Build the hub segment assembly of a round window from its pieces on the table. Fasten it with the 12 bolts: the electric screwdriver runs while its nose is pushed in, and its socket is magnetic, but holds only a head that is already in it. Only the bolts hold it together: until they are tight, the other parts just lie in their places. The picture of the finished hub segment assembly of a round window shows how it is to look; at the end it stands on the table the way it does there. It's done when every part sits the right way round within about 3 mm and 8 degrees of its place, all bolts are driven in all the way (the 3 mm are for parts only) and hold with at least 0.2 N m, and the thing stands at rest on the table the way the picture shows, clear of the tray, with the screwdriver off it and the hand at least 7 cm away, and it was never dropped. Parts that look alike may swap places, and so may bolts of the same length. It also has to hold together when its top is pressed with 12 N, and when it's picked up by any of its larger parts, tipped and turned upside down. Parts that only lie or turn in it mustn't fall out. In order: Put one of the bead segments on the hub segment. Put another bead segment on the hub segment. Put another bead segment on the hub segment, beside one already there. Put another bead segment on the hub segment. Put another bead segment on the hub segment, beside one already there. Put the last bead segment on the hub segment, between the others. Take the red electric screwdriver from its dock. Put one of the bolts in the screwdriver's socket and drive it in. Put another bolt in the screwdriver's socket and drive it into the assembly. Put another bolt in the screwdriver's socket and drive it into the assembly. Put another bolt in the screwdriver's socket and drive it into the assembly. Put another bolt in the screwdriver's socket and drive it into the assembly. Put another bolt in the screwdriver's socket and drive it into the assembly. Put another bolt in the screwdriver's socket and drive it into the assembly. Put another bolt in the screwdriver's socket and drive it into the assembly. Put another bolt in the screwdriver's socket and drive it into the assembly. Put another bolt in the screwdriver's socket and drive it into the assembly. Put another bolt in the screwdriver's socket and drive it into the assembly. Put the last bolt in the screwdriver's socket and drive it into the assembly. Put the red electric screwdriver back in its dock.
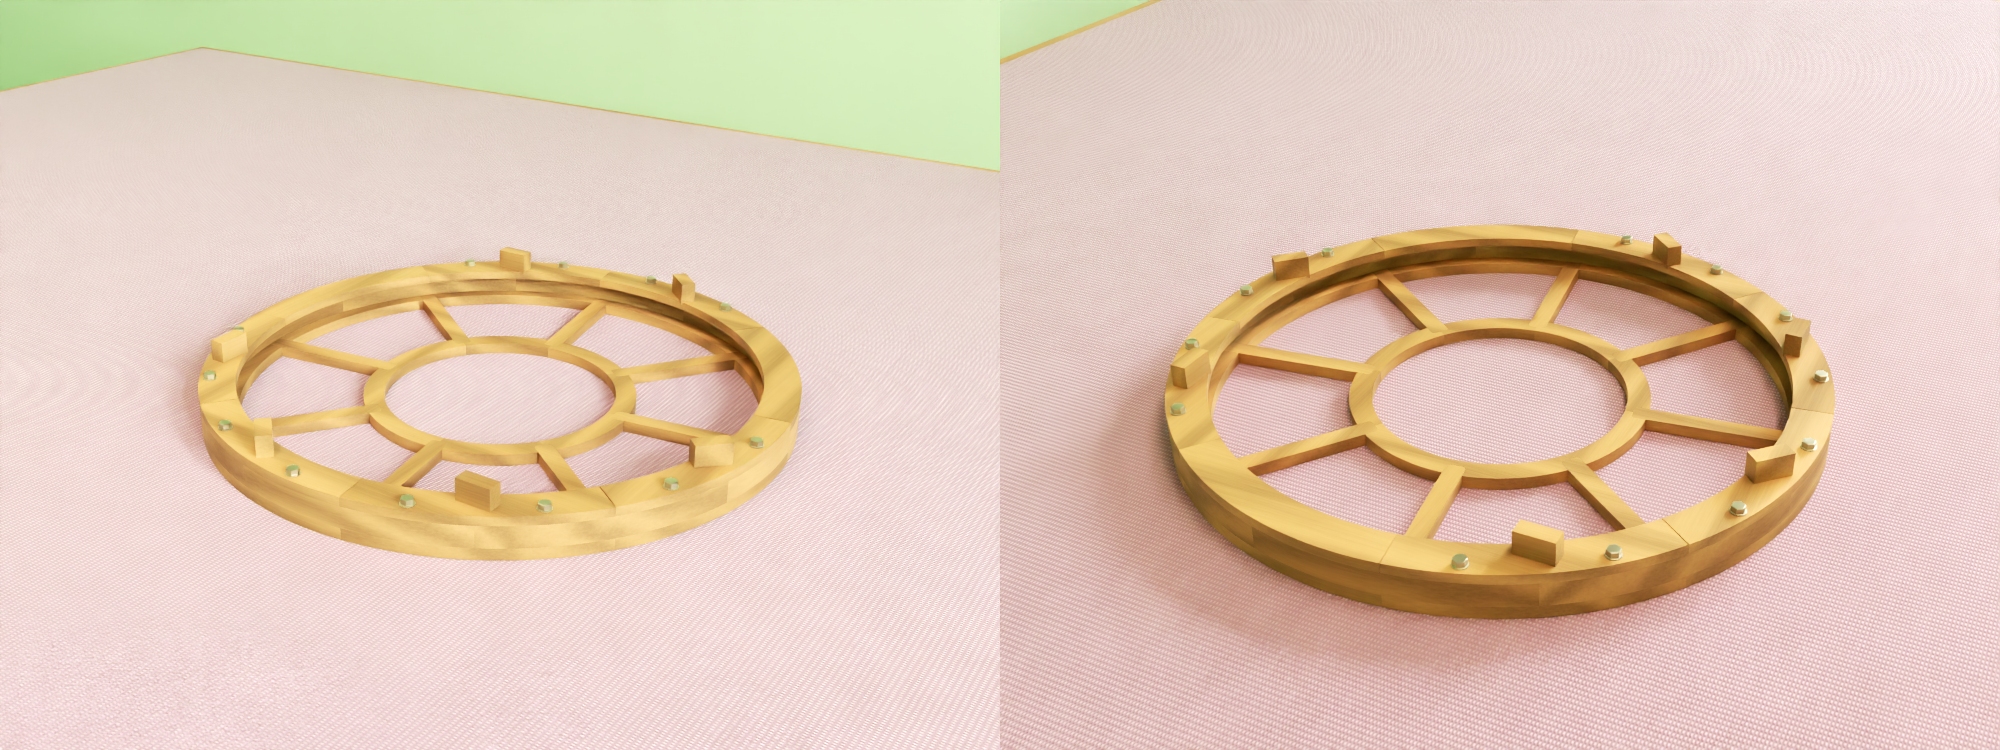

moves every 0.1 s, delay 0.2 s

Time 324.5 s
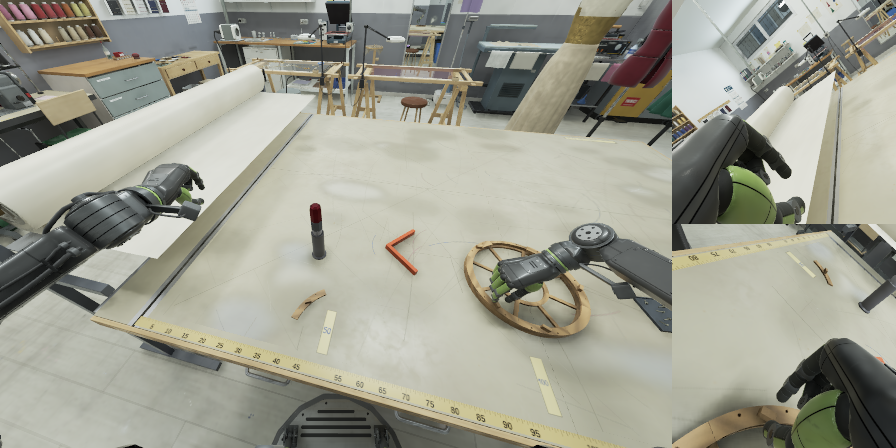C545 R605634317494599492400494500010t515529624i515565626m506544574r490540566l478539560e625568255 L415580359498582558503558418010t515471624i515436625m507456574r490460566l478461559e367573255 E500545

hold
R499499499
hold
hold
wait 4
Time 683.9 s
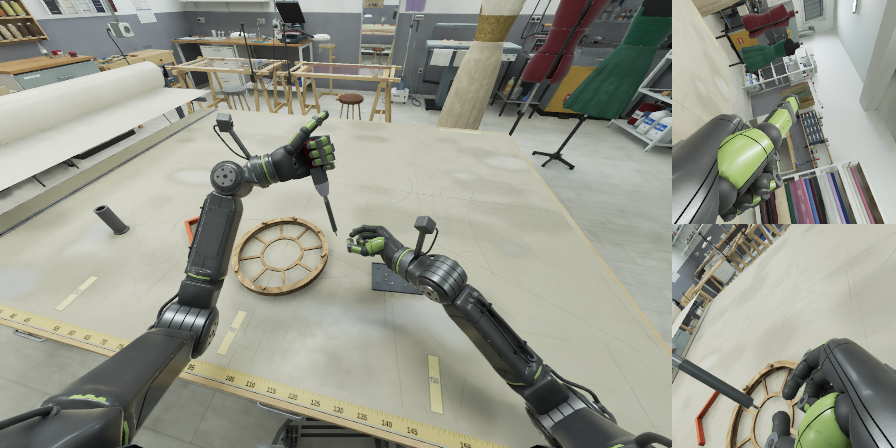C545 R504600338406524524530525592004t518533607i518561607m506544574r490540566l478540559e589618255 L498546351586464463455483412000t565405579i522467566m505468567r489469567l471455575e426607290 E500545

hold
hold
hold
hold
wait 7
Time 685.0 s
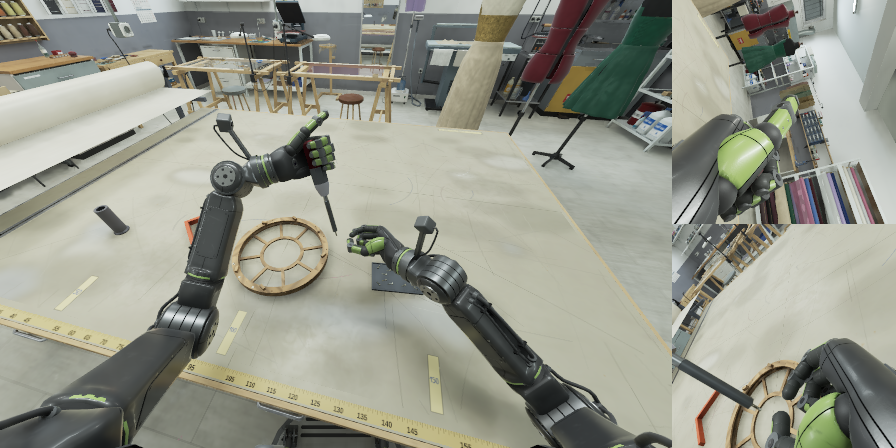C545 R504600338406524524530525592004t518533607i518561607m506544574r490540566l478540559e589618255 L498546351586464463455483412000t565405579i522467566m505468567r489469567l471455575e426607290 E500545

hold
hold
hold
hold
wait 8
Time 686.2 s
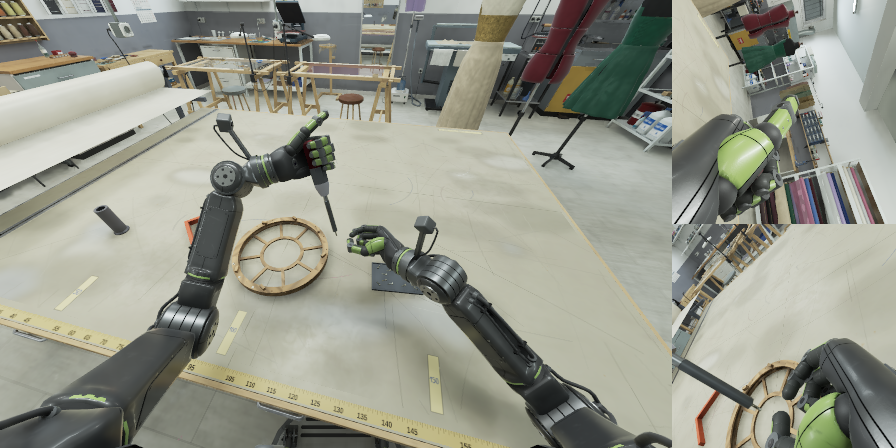C545 R504600338406524524530525592004t518533607i518561607m506544574r490540566l478540559e589618255 L498546351586464463455483412000t565405579i522467566m505468567r489469567l471455575e426607290 E500545

hold
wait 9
R502501499500499498500t500501499i500499500 L498500496501500501500
R508506501500497492500t500503498i500497499m500500499r500500499l501500499e516486509 L493505491503500502500
R514511504499494484500t500506497i501495498m500500497r500500497l501500497 L485510484505499504500
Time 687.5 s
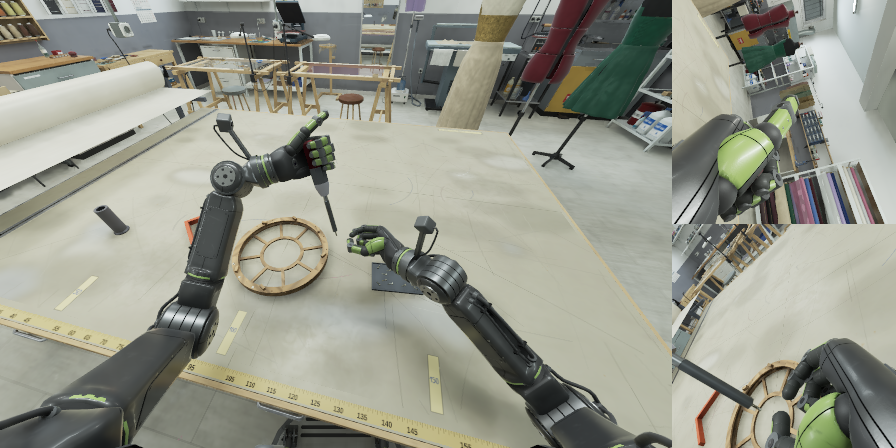C545 R504600338406524524529525592004t518533607i518561607m506544574r490540566l478540559e589618255 L498547351586464463455484412000t565405579i522467566m505468567r489469567l471455575e426607290 E500545

R520517506499491477500t500506497i501494497 L477515478507499506500
R525521507499489472500m500500497r500500497 L471518474509499507500
R526522508499488470500t499497502i499503502m500500503r500500502l500500502 L470520472510499508500
R524523508500488470500t500495503i499504503m500500502r500500502l500500502 L473521473510500507500
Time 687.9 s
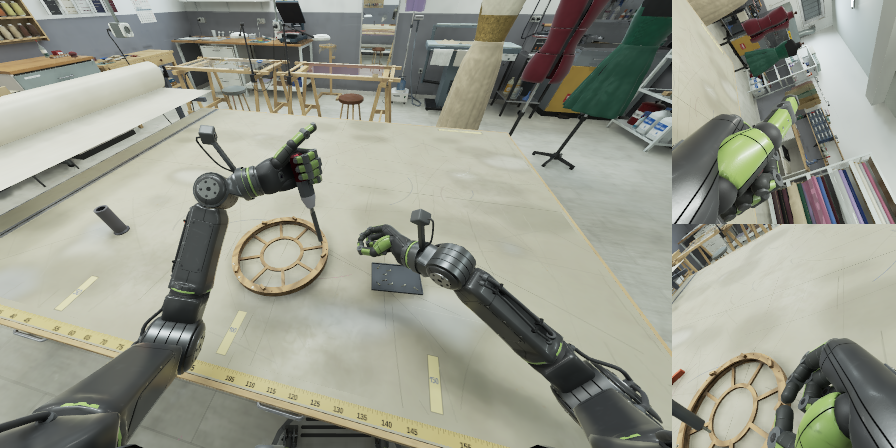C545 R512607340414549514526518595000t518539603i519556605m506544571r490540563l479540557e598609261 L490553344588473462458488410000t565405579i522467566m505468567r489469567l471455575e421610284 E500545

R523525507501488470500 L477521475508500506500
R523525507502489471500m500500501r500500501l500500501 L481522478507500506500
R520523506502491476500r500500501 L484521482506500505500r500497494
R517522504503492480500 L485520484505500504500
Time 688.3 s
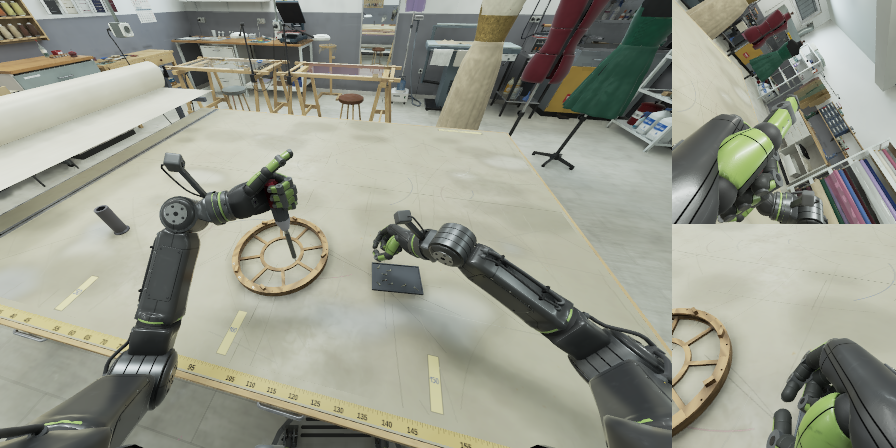C545 R524619343444583500514509599001t518535606i518559608m506544573r490540565l479540559e604598269 L479563333591487461460496408000t565405579i522467566m505468567r489469567l471455575e411615272 E500545

R516522504503493483500 L485520485505500504500
R517521505503494483500 L486521485504500504500
R517522504503494483500 L487521486504500504500
R517523503504493484500 L488522487504500504500
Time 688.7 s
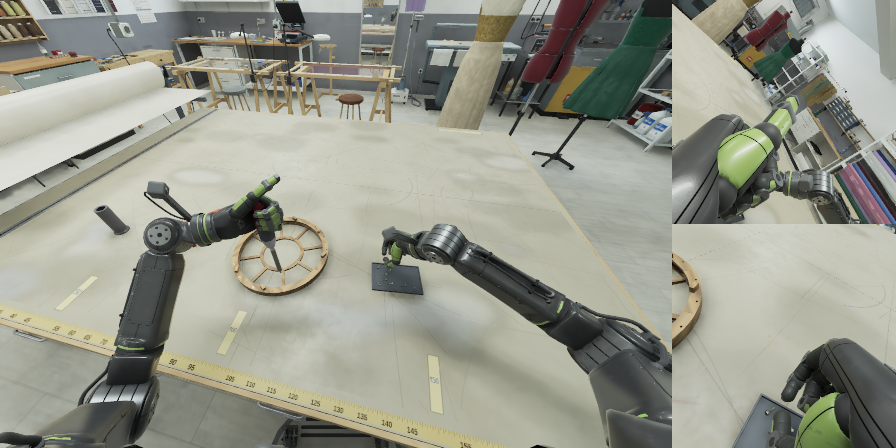C545 R533630346471596498504503600002t518534606i518559608m507543574r490540566l479539559e604595273 L472574327592495461461500408000t565405579i522467566m505468567r489469567l471455575e407618262 E500545

R516523503504493484500 L491521490504500503500
R513519503504495486500 L495520492503500502500
R506509501 L498521496
L499518499
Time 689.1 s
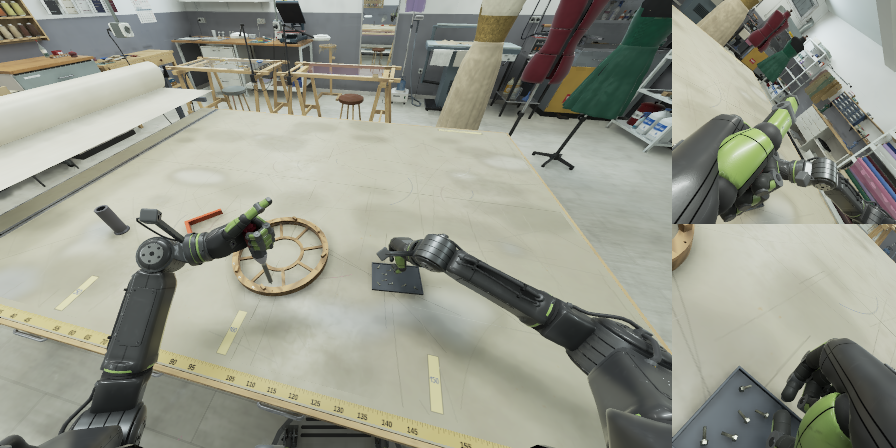C545 R541641348496600502494498600002t518534606i518559608m507543574r490540566l479539559e604595273 L467584322592501461461504408000t565405579i522467566m505468567r489469567l471455575e405620253 E500545

R500499499500500500500 L500509499
hold
hold
hold
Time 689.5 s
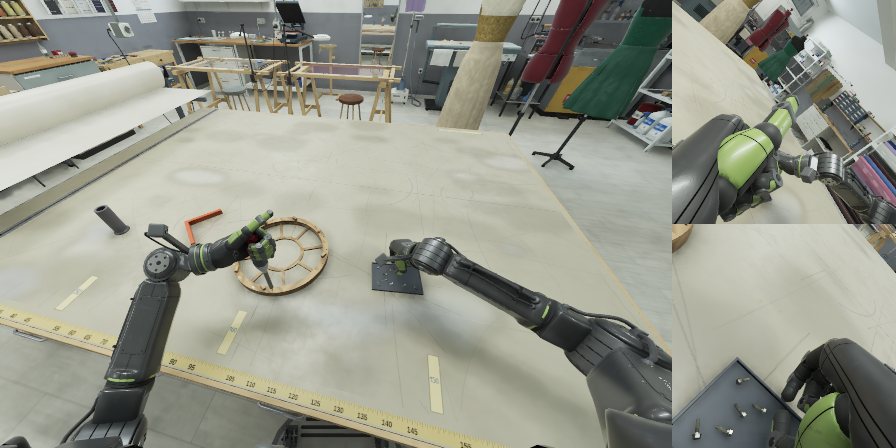C545 R542642348500600503493497600002t518534606i518559608m507543574r490540566l479539559e603596273 L467590322592501461461504408000t565405579i522467566m505468567r489469567l471455575e406622249 E500545

hold
hold
hold
hold
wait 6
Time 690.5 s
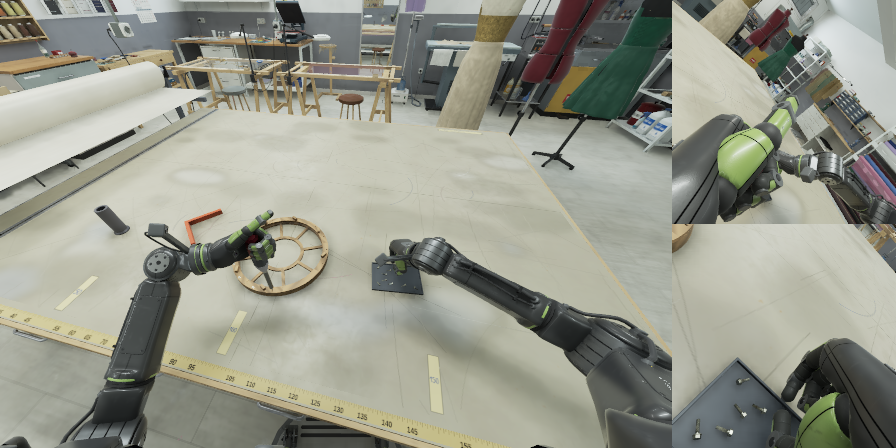C545 R542642348499600503493497600002t518534606i518559608m507543574r490540566l479539559e603596273 L467590322592501461461504408000t565405579i522467566m505468567r489469567l471455575e406622249 E500545

hold
hold
hold
hold
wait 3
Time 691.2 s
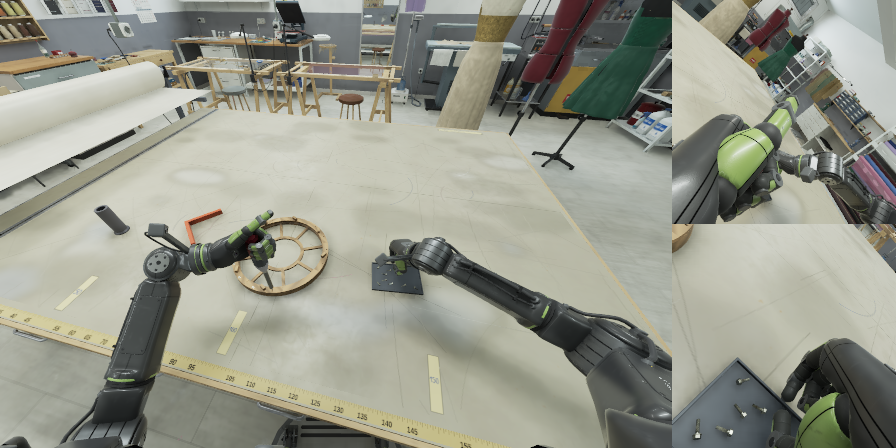C545 R542642348499600503493497600002t518534606i518559608m507543574r490540566l479539559e603596273 L467590322592501461461504408000t565405579i522467566m505468567r489469567l471455575e406622249 E500545

hold
hold
hold
hold
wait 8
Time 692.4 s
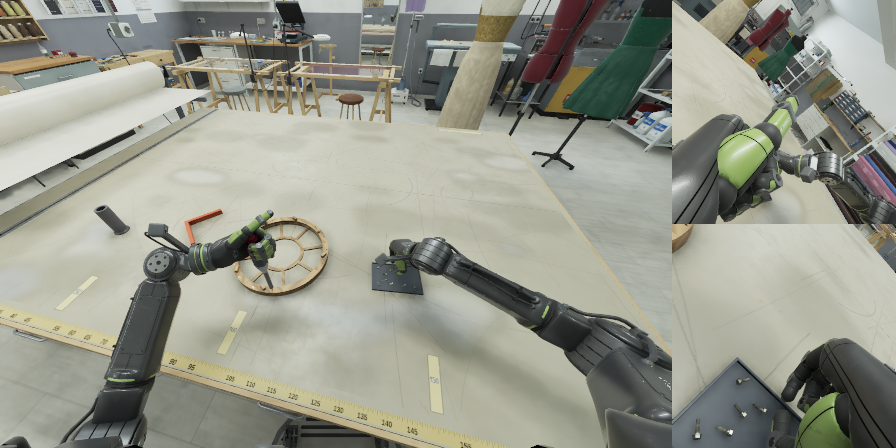C545 R542642348499600503493497600002t518534606i518559608m507543574r490540566l479539559e603596273 L467590322592501461461504408000t565405579i522467566m505468567r489469567l471455575e406622249 E500545

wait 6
L499500499
L498504500
L498506500
hold
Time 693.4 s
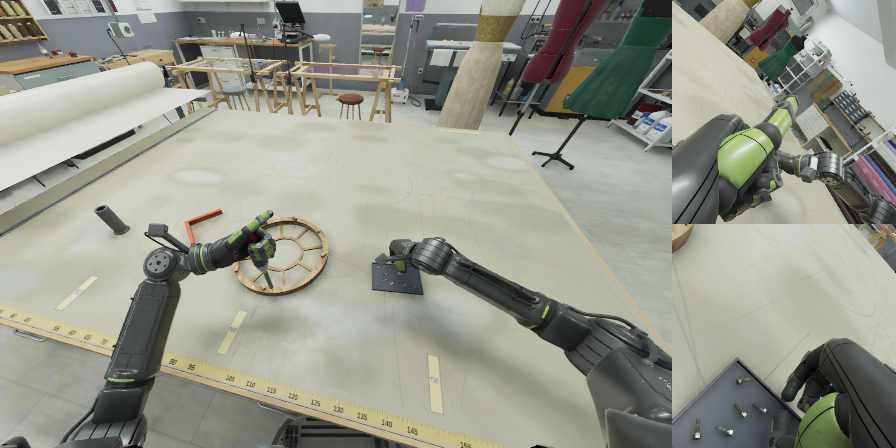C545 R542642348499600503493497600002t518534606i518559608m507543574r490540566l479539559e603596273 L467590322592501461461504408000t565405579i522467566m505468567r489469567l471455575e406622249 E500545

L499501499
hold
L500500499
L500500500
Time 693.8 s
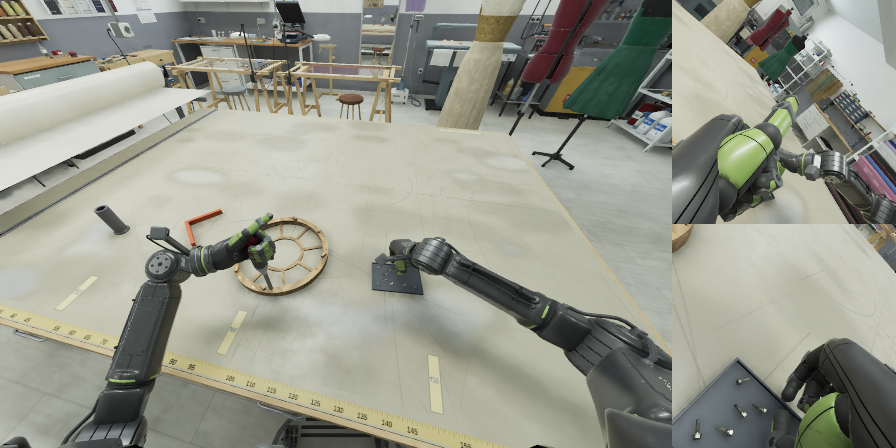C545 R542642348499600503493497600002t518534606i518559608m507543574r490540566l479539559e603596273 L466593322592501461461504408000t565405579i522467566m505468567r489469567l471455575e406622248 E500545

L500501500
L500500499
L500500498
L500501498
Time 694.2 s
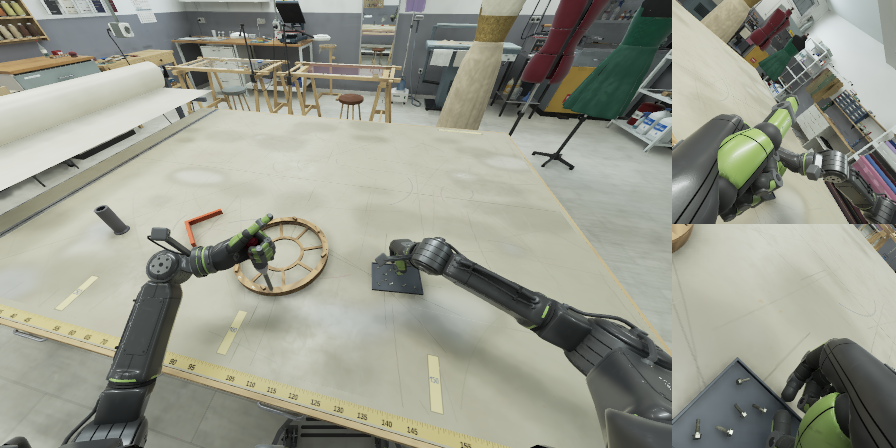C545 R542642348499600503493497600002t518534606i518559608m507543574r490540566l479539559e603596273 L466593322592501461461504408000t565405579i522467566m505468567r489469567l471455575e407622248 E500545

L500501499
hold
hold
hold
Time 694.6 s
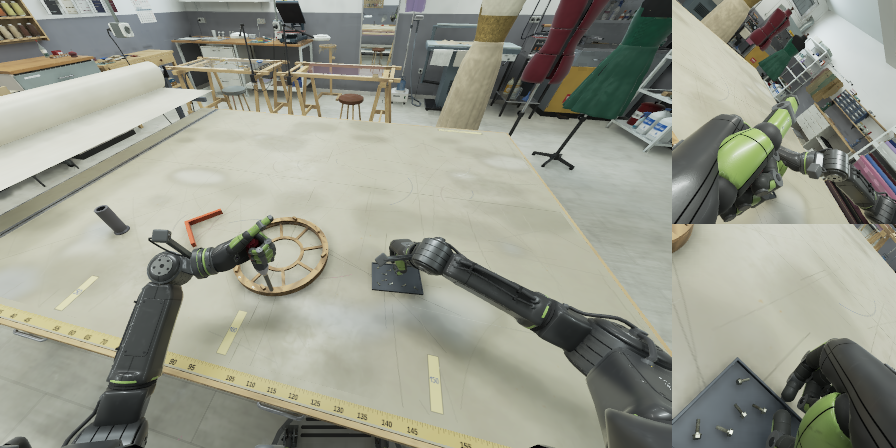C545 R542642348499600503493497600002t518534606i518559608m507543574r490540566l479539559e603596273 L466594322592501461461504408000t565405579i522467566m505468567r489469567l471455575e407622248 E500545

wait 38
L500501499
L500503499
L500504499
L500505499
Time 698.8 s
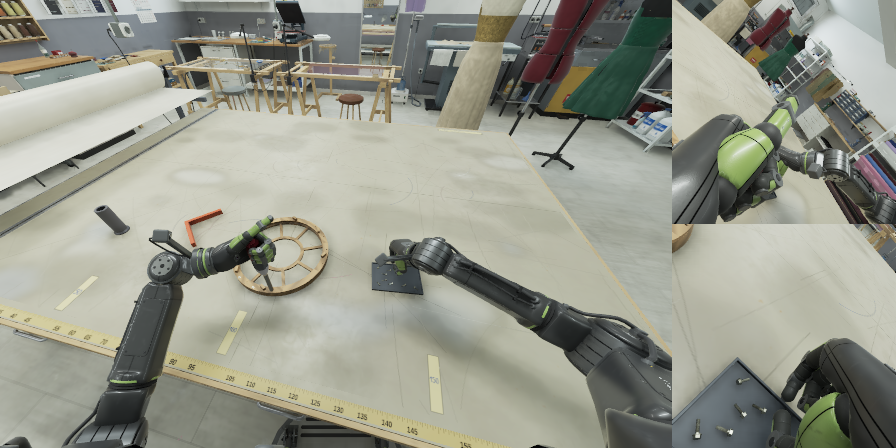C545 R542642348499600503493497600002t518534606i518559608m507543574r490540566l479539559e603596273 L466595322592501461461504408000t565405579i522467566m505468567r489469567l471455575e407623248 E500545

L500504499500500501500
hold
L500503500
L499504500m500496493
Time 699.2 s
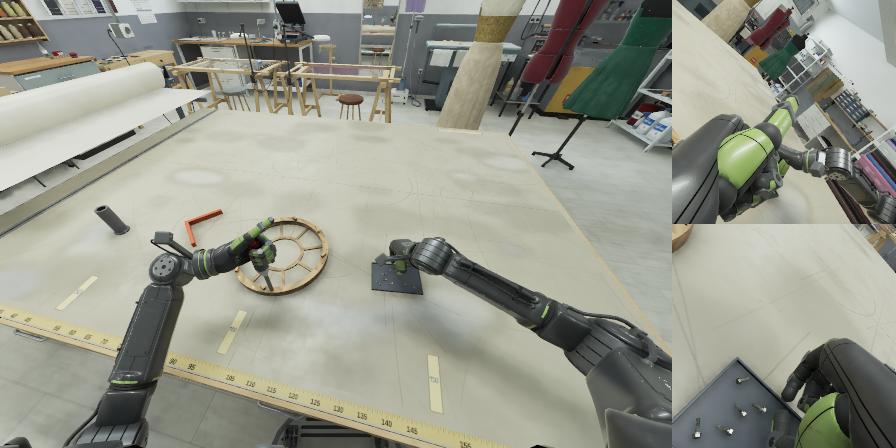C545 R542642348499600503493497600002t518534606i518559608m507543574r490540566l479539559e603596273 L466596322592502461461504408000t565405579i523467566m505468567r489469567l471455575e407623248 E500545

hold
hold
L499504500
hold
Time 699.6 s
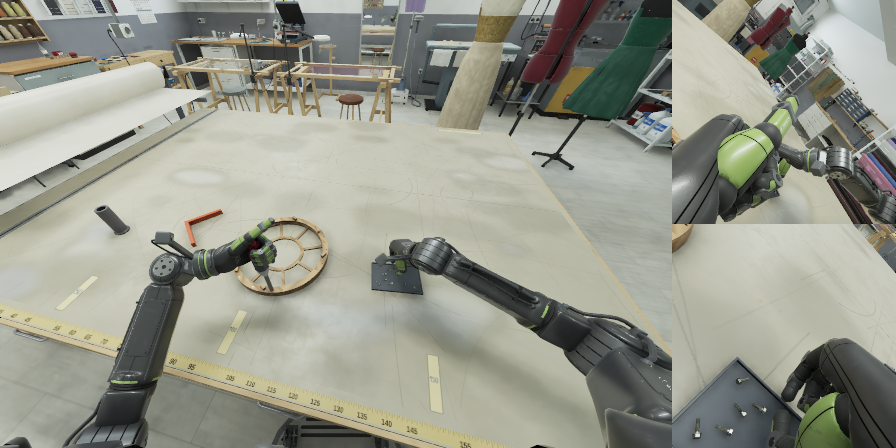C545 R542642348499600503493497600002t518534606i518559608m507543574r490540566l479539559e603596273 L466596322592503461461504408000t565405579i523467566m505468567r489469567l471455576e407623248 E500545

hold
L499504499
hold
hold
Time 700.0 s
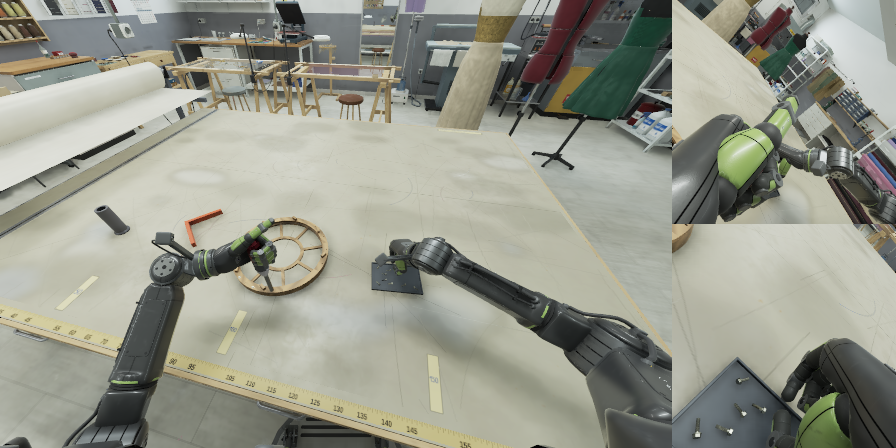C545 R542642348499600503493497600002t518534606i518559608m507543574r490540566l479539559e603596274 L466596323592503461461504408000t565405579i523467566m505468567r489469567l472455576e407623248 E500545

hold
L499504500
hold
L499504500
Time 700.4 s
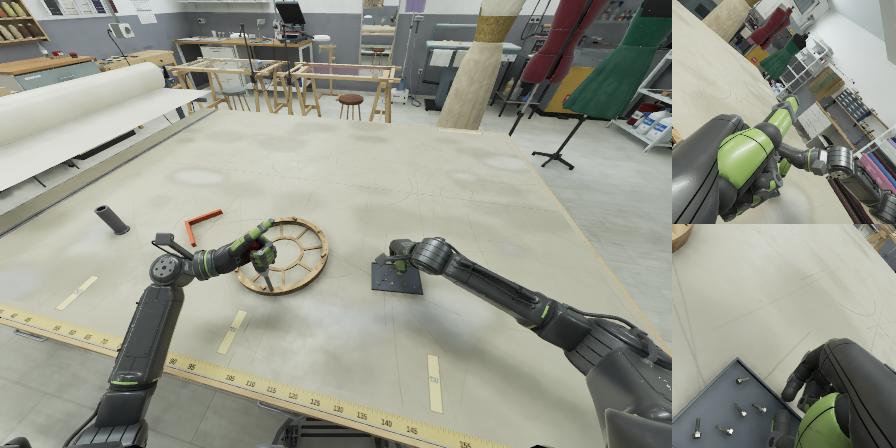C545 R542642348499600503493497600002t518534606i518559608m507543574r490540566l479539559e603596274 L466597322592503461461504408000t565405579i523467566m505468567r489469567l472455576e407623248 E500545

hold
hold
L499504500
hold
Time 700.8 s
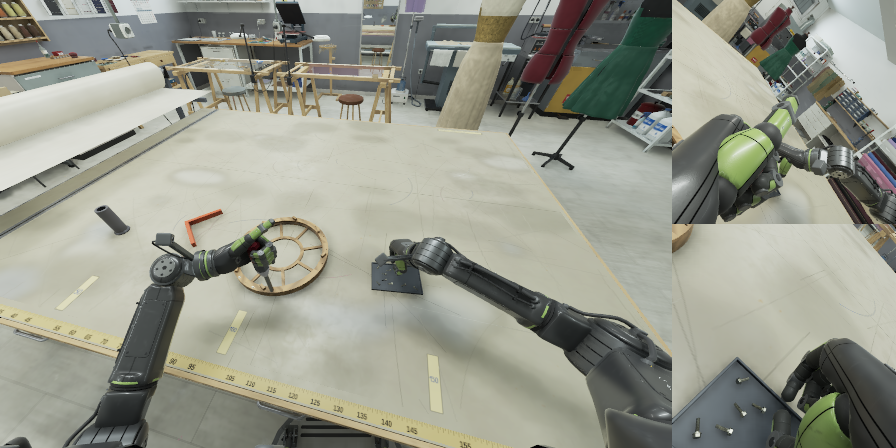C545 R542642348499600503493497600002t518534606i518559608m507543574r490540566l479539559e603596274 L466597322592503461461504408000t565405579i523467566m505468567r489469567l472455576e407623248 E500545

L499504500
hold
L499504500
hold
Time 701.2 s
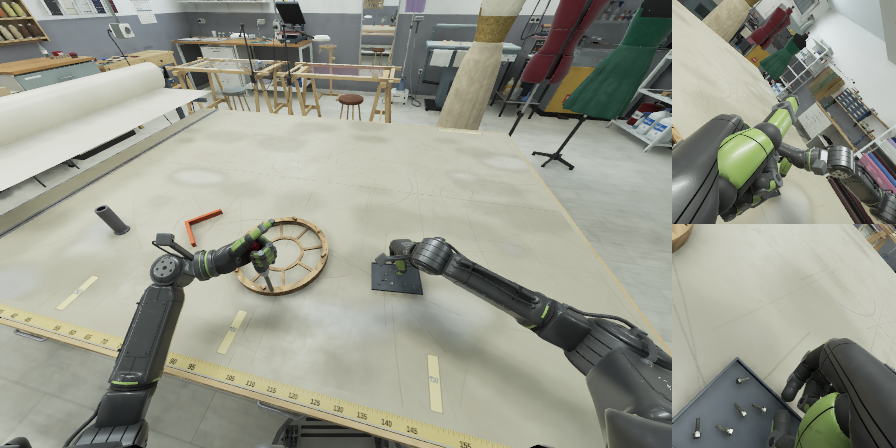C545 R542642348499600503493497600002t518534606i518559608m507543574r490540566l479539559e603596274 L466597322592503461461504408000t565405579i523467566m505468567r489469567l472455576e407623248 E500545

L499504500
hold
L499504500
hold
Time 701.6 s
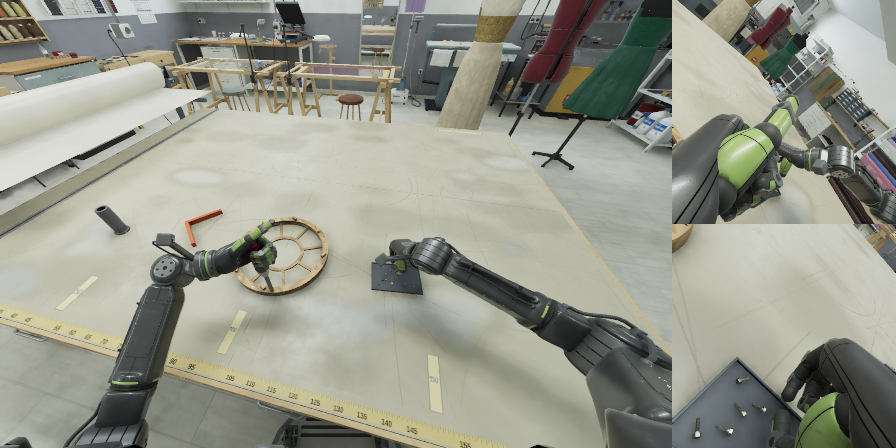C545 R542642348499600503493497600002t518534606i518559608m507543574r490540566l479539559e603596274 L466597322592503461461504408000t565405579i523467566m505468567r489469567l472455576e407623248 E500545

L499505500
hold
L499504500
hold
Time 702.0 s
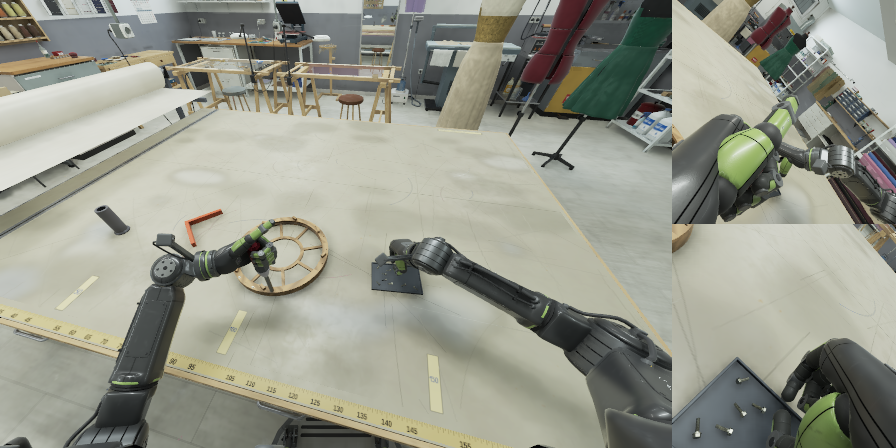C545 R542642348499600503493497600002t518534606i518559608m507543574r490540566l479539559e603596274 L466597322592503461461504408000t565405579i523467566m505468567r489469567l472455576e407623248 E500545

hold
hold
L499504500
hold
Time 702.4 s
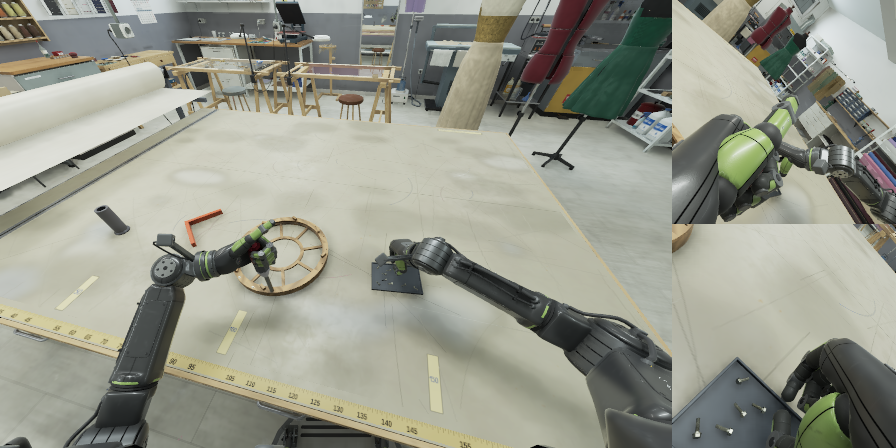C545 R542642348499600503493497600002t518534606i518559608m507543574r490540566l479539559e603596274 L466597322592503461461504408000t565405579i523467566m505468567r489469567l472455576e407623247 E500545

hold
hold
L499505500
hold
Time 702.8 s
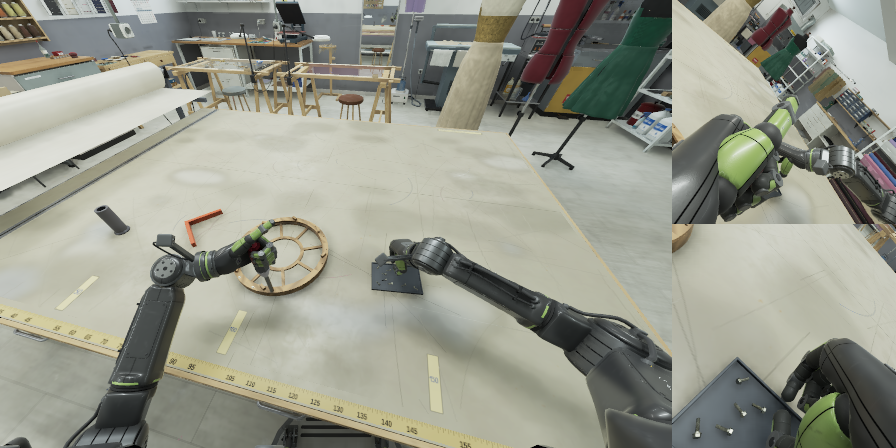C545 R542642348499600503493497600002t518534606i518559608m507543574r490540566l479539559e603596274 L466598322592503462462504408000t565405579i523467566m505468567r489469567l472455576e407623247 E500545

hold
hold
hold
hold
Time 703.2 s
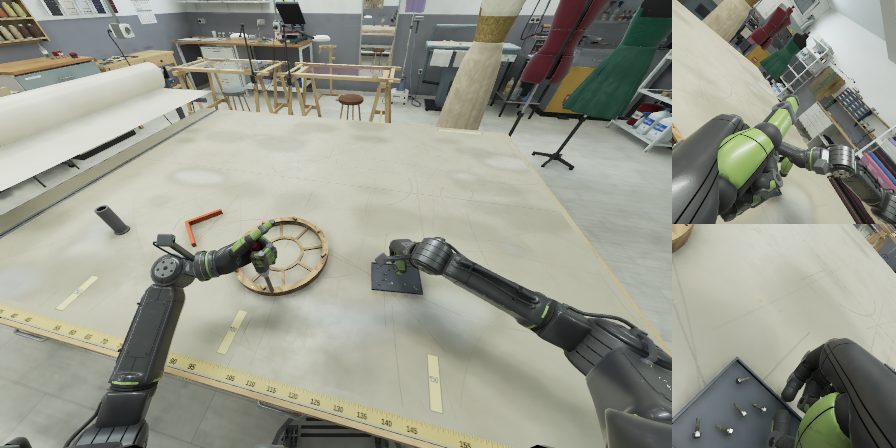C545 R542642348499600503493497600002t518534606i518559608m507543574r490540566l479539559e603596274 L466598322592504461461504408000t565405579i523467566m505468567r489469567l472455576e407623248 E500545

Le490496497
hold
L498504500
hold
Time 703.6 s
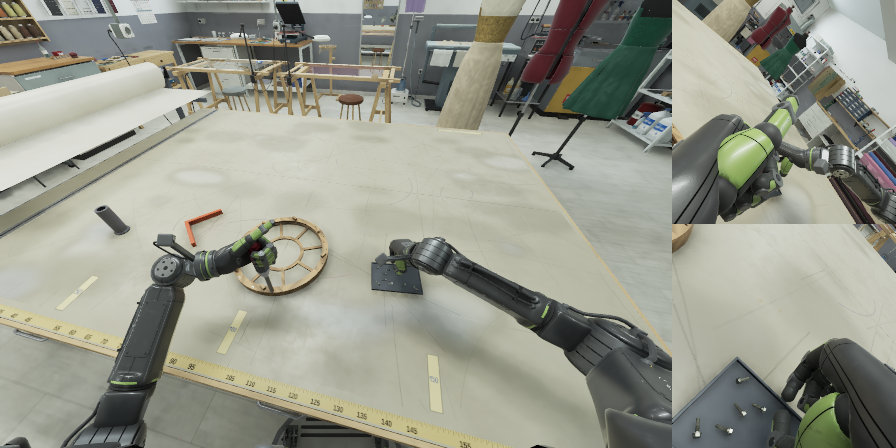C545 R542642348499600503493497600002t518534606i518559608m507543574r490540566l479539559e603596274 L466598322592504461461504408000t565405579i523467566m505468567r489469567l472455576e405622248 E500545

hold
hold
hold
hold
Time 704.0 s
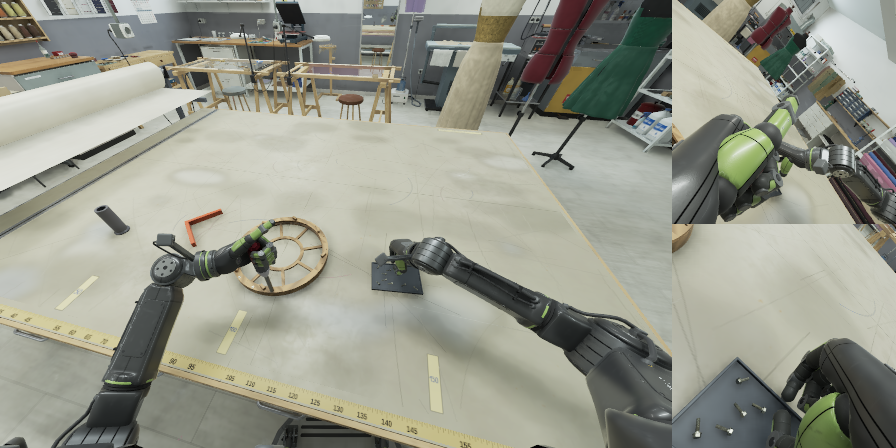C545 R542642348499600503493497600002t518534606i518559608m507543574r490540566l479539559e603596274 L466597322592503461461504408000t565405579i523467566m505468567r489469567l472455576e404621247 E500545

hold
hold
hold
hold
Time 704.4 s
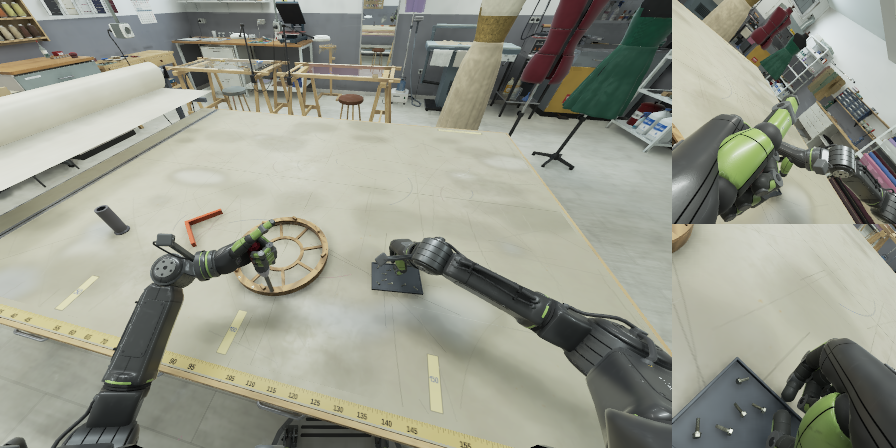C545 R542642348499600503493497600002t518534606i518559608m507543574r490540566l479539559e603596274 L466597322592503461461504408000t565405579i523467566m505468567r489469567l472455576e404621247 E500545

hold
hold
hold
hold
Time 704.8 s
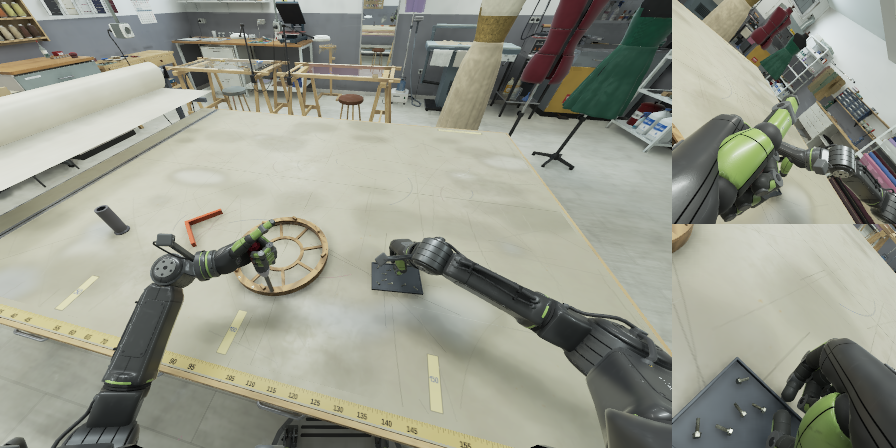C545 R542642348499600503493497600002t518534606i518559608m507543574r490540566l479539559e603596274 L466597322592503461461504408000t565405579i523467566m505468567r489469567l472455576e404621247 E500545

hold
hold
hold
hold
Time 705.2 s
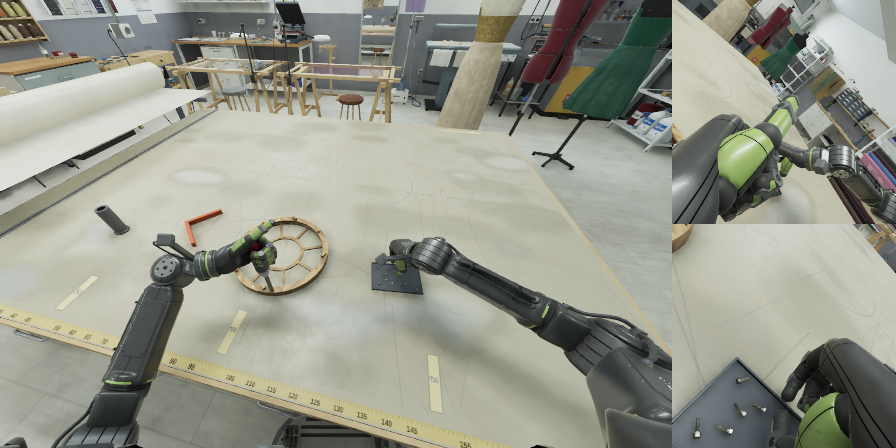C545 R542642348499600503493497600002t518534606i518559608m507543574r490540566l479539559e603596274 L466597322592503461461504408000t565405579i523467566m505468567r489469567l472455576e404621247 E500545

hold
hold
hold
hold
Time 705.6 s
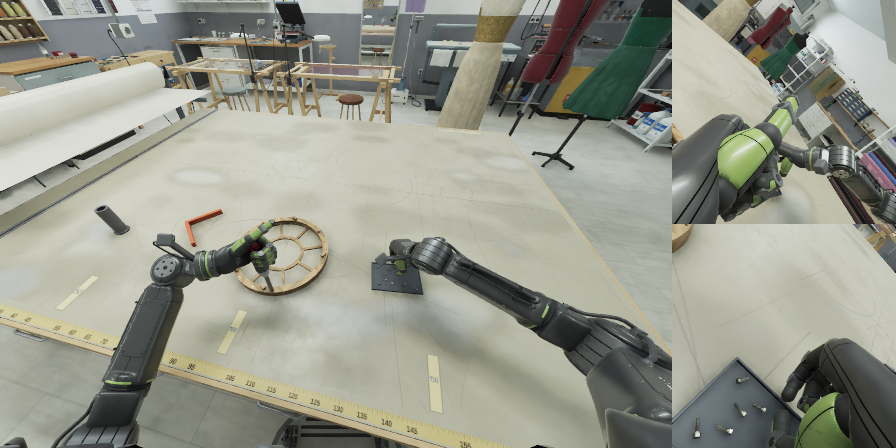C545 R542642348499600503493497600002t518534606i518559608m507543574r490540566l479539559e603596274 L466597322592503461461504408000t565405579i523467566m505468567r489469567l472455576e404621247 E500545

hold
hold
hold
hold
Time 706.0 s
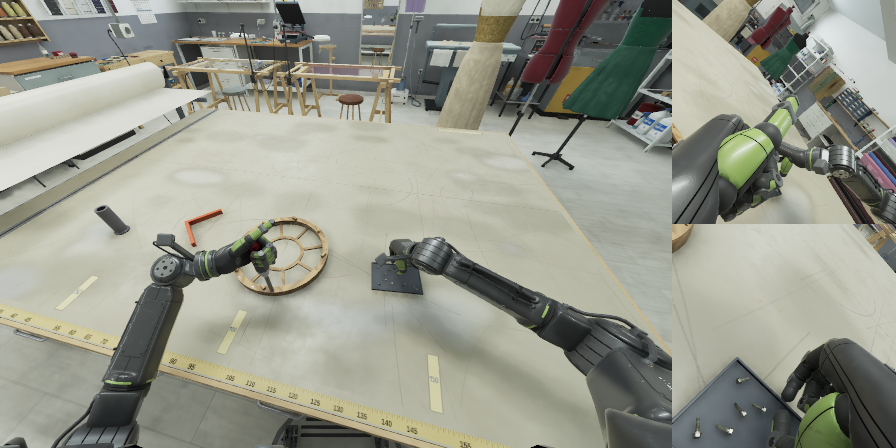C545 R542642348499600503493497600002t518534606i518559608m507543574r490540566l479539559e603596274 L466597322592503461461504408000t565405579i523467566m505468567r489469567l472455576e404621247 E500545

hold
hold
hold
hold
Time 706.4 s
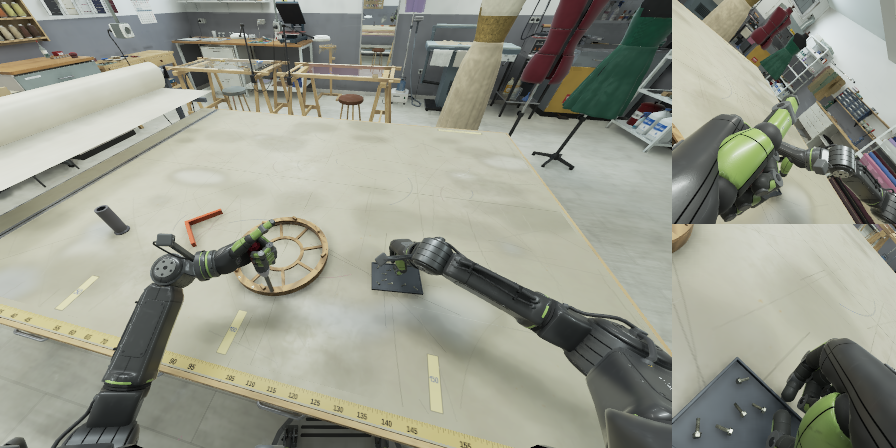C545 R542642348499600503493497600002t518534606i518559608m507543574r490540566l479539559e603596274 L466597322592503461461504408000t565405579i523467566m505468567r489469567l472455576e404621247 E500545

hold
hold
hold
hold
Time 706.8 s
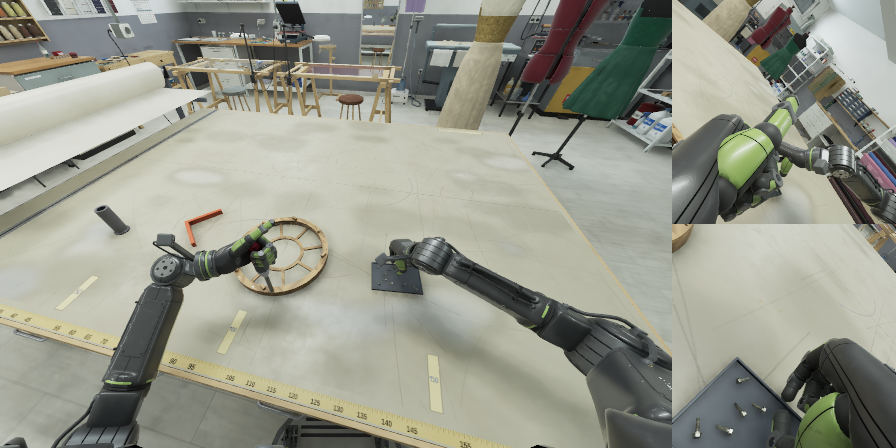C545 R542642348499600503493497600002t518534606i518559608m507543574r490540566l479539559e603596274 L466597322592503461461504408000t565405579i523467566m505468567r489469567l472455576e404621247 E500545

hold
hold
hold
hold
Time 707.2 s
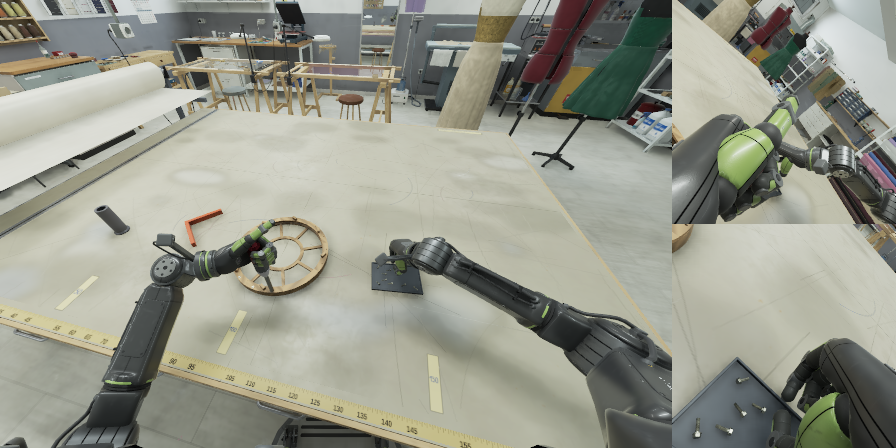C545 R542642348499600503493497600002t518534606i518559608m507543574r490540566l479539559e603596274 L466597322592503461461504408000t565405579i523467566m505468567r489469567l472455576e404621247 E500545

hold
hold
hold
hold
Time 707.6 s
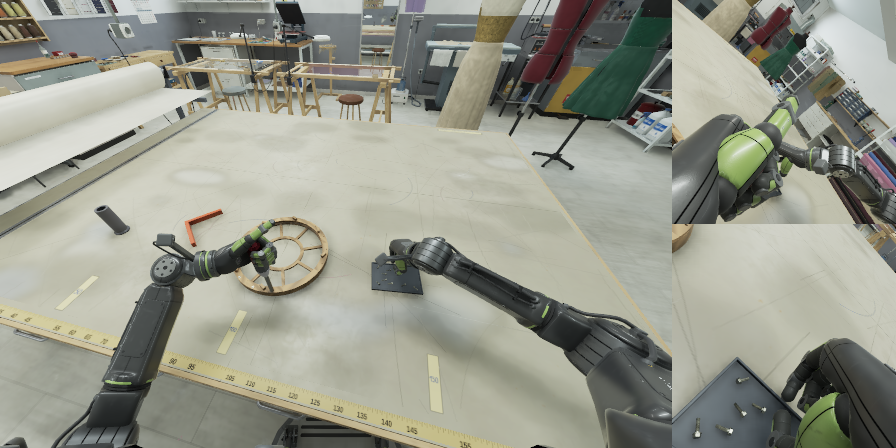C545 R542642348499600503493497600002t518534606i518559608m507543574r490540566l479539559e603596274 L466597322592503461461504408000t565405579i523467566m505468567r489469567l472455576e404621247 E500545

hold
hold
hold
hold
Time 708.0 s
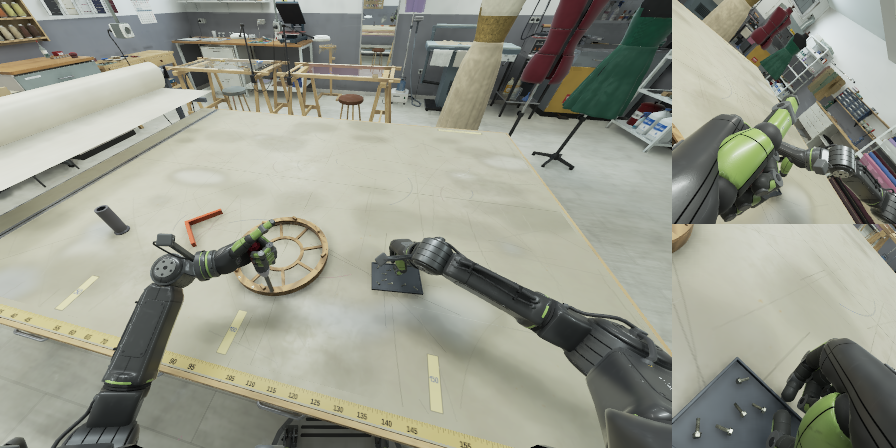C545 R542642348499600503493497600002t518534606i518559608m507543574r490540566l479539559e603596274 L466597322592503461461504408000t565405579i523467566m505468567r489469567l472455576e404621247 E500545

hold
hold
hold
hold
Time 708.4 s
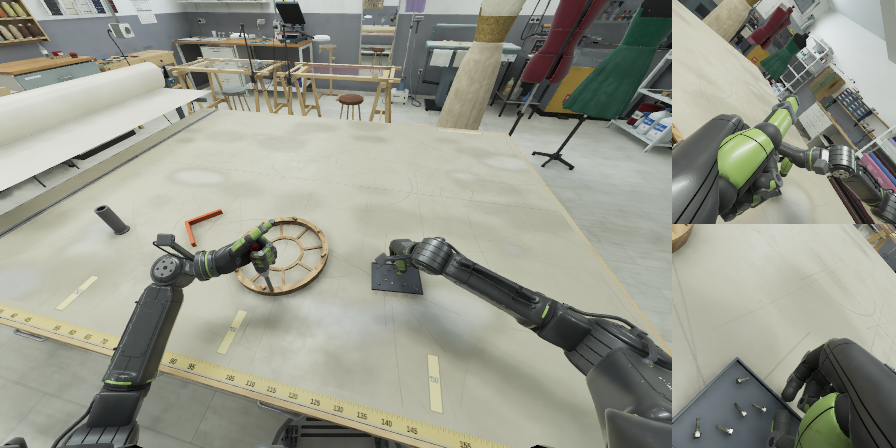C545 R542642348499600503493497600002t518534606i518559608m507543574r490540566l479539559e603596274 L466597322592503461461504408000t565405579i523467566m505468567r489469567l472455576e404621247 E500545

hold
hold
hold
hold
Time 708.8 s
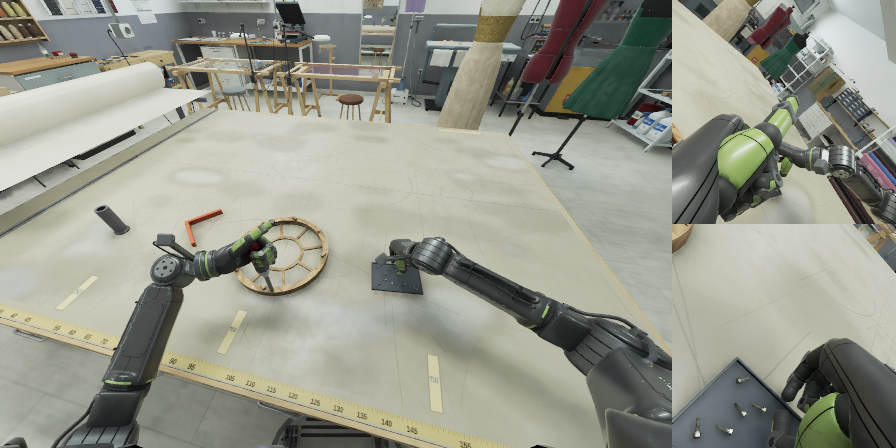C545 R542642348499600503493497600002t518534606i518559608m507543574r490540566l479539559e603596274 L466597322592503461461504408000t565405579i523467566m505468567r489469567l472455576e404621247 E500545

hold
hold
hold
hold
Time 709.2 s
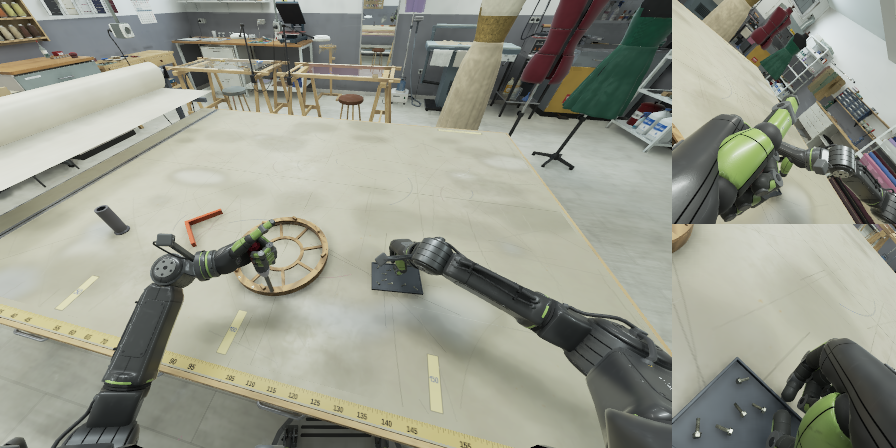C545 R542642348499600503493497600002t518534606i518559608m507543574r490540566l479539559e603596274 L466597322592503461461504408000t565405579i523467566m505468567r489469567l472455576e404621247 E500545

hold
hold
hold
hold
